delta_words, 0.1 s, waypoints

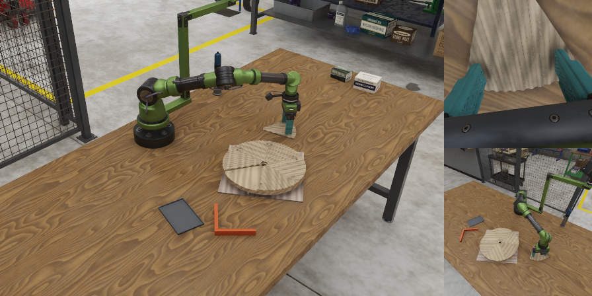R 295 1057 1709, 0 100 0, -3 0 100, 85. Camera 1079, 1 57 82, 100 -2 0

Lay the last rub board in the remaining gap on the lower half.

R up 1 tipaway 1
